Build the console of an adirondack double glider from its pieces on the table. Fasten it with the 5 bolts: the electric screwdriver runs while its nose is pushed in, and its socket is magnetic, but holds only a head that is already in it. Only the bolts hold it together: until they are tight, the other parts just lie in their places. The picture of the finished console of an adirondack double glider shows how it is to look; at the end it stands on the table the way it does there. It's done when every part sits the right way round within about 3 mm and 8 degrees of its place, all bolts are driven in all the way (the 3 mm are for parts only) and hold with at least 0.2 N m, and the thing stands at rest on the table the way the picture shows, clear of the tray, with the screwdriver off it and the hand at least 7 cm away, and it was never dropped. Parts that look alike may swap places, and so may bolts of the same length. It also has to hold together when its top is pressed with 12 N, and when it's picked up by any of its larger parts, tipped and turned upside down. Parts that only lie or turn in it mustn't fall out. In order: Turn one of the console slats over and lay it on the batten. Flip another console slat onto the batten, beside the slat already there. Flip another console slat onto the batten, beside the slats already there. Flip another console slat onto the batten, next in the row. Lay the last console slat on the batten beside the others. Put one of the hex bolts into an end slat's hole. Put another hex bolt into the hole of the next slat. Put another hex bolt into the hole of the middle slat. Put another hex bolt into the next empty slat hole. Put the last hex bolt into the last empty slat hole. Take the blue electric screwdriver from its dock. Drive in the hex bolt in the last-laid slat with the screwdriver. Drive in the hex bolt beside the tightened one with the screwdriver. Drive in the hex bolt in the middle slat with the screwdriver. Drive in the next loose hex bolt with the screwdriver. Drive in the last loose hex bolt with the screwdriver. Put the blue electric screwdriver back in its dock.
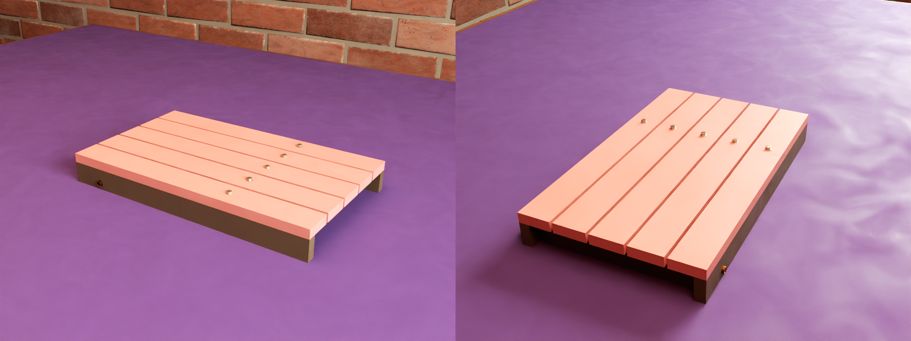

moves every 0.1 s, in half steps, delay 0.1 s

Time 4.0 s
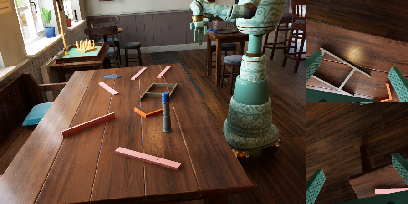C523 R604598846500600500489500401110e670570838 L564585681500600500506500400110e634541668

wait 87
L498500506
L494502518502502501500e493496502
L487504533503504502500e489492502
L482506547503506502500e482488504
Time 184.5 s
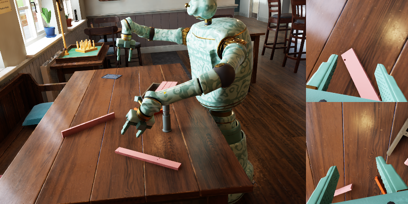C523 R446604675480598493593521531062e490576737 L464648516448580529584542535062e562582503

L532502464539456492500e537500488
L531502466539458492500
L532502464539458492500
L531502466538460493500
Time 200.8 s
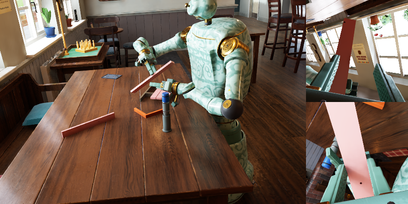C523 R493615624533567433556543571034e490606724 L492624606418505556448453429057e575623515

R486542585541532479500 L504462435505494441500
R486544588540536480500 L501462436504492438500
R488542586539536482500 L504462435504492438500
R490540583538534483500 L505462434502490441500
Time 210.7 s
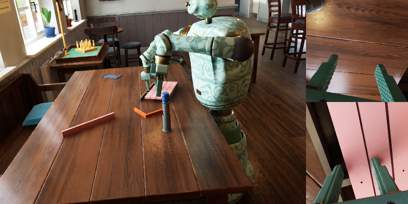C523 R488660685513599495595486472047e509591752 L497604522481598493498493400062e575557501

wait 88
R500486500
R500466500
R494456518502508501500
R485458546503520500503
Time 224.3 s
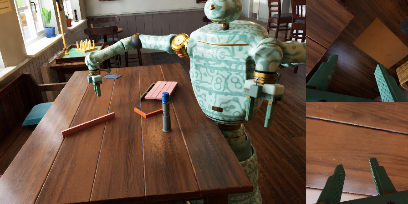C523 R404647635500600500546500411042e471573664 L579604443488598484553492416062e653557468

B523523559
B521521553
R500498503 B517517543
B512511531
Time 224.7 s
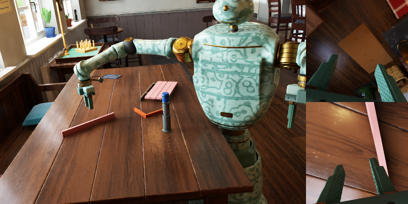C523 R402647590500600501560501420042e463573628 L606604429490598482567493426062e676557467

B507506516
hold
hold
hold
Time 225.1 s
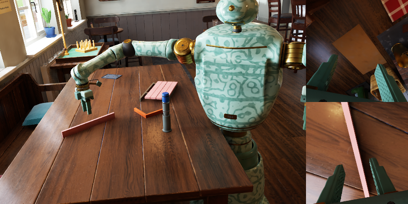C523 R402647579500600500563501423042e462573615 L613604427491598482570493429062e684557467

hold
hold
hold
hold
hold
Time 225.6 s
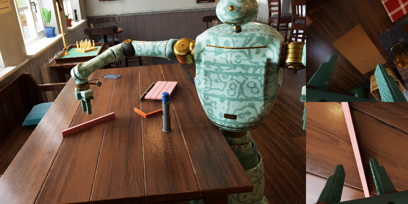C523 R402647579500600500563500423042e462573615 L613604427491598481570493429062e683557467

hold
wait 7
R494508495
R481522486
R472540477
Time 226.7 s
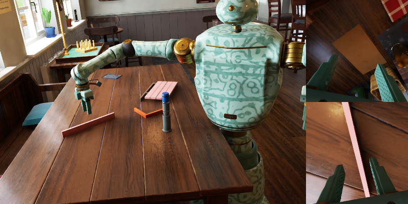C523 R402647579500600500563500423042e462574615 L613604427491598481570493429062e683557467

R472554477
R479556484500502500500
R490550493
R496540499
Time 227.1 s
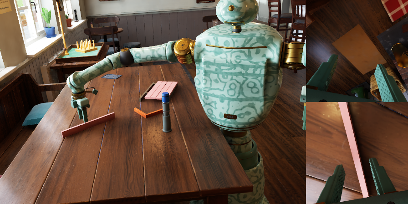C523 R397657575501600500563500422042e459583605 L613604427491598482570493429062e683557467

R499526502
R500516500
hold
hold
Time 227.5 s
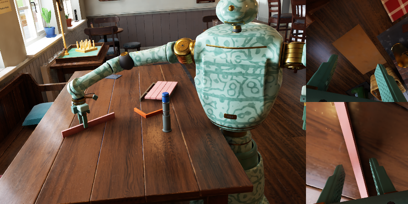C523 R396664574500600500563500422042e459587603 L613604427491598481570493429062e683557467

hold
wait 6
R502498501500500500460
R502498501500500500460
R500500500500500500473
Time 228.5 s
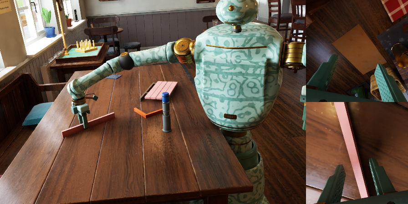C523 R396664574500600500563500422027e459587603 L613604427491598481570493429062e683557467

hold
R500500500
hold
hold
hold
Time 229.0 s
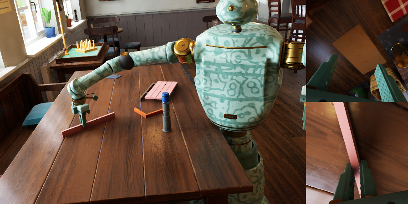C523 R396664574500600500563500422010e459587603 L613604427491598481570493429062e683557467

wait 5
R500498500 L499500502
R500482500 L482502511505502504500
R500460500 L459506524508506509500
R513442490497500500500 L434508538512510514500
R531438473494498498500 L415512549516514519500
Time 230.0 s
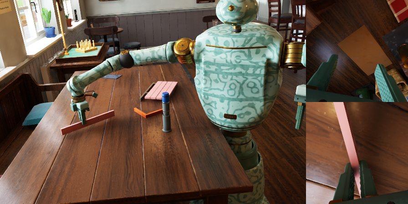C523 R396659574500600500563500422010e459585604 L607605430487598486568498426062e682557466

R552448454489498494500 L405512553519516522500
R568464436485498494500 L401512555520516523500
R579474429482498494500 L401510558519516524500
R581478429482498494500 L401510558519516524500
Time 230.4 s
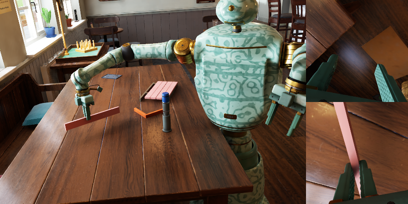C523 R410649561502599490564491423010e461575613 L584608442470595503557521420062e671559460

R580476430482498494500 L401510558518516526500
R579474429483498492500 L399512557518514526500e449524481
R579474429483498492500 L402510556518514526500
R580476430482498494500 L402508556518514526500
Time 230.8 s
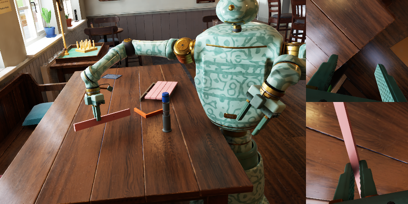C523 R424644548506598480564481425010e462572616 L566610453457589517544538419062e662563456

R580478430482498494500 L403510555517514528500
R577476428482498494500 L405510553515512526500
R575476427482498494500 L422508544513510522500
R577476428481498496500 L443506532510508517500e464526495
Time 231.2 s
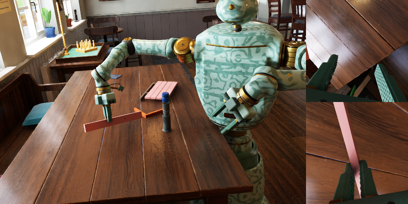C523 R440640534509594468564470429010e462571616 L546612464445577532528554421062e650571454

R579474429482498497500 L468502519504504511500
R580472428484498495500
R579472429482498494500
R579474429482498494500
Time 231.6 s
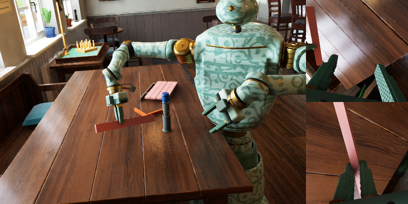C523 R456635518512589457563460434010e461574613 L540613467441572536523558421062e644574453

R577474431482496497500
R576474430482498497500
R579474429482498494500e489530454
R580472430482498494500
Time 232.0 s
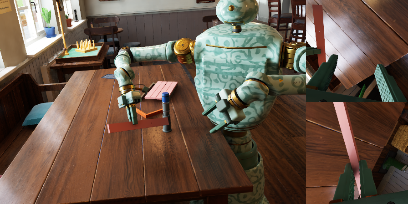C523 R473630503515583446563450441010e459581606 L540613467441572536523558421062e645574453

R579470432482498497500
R577472431482498497500
R577472431481498496500
R577474431481498496500
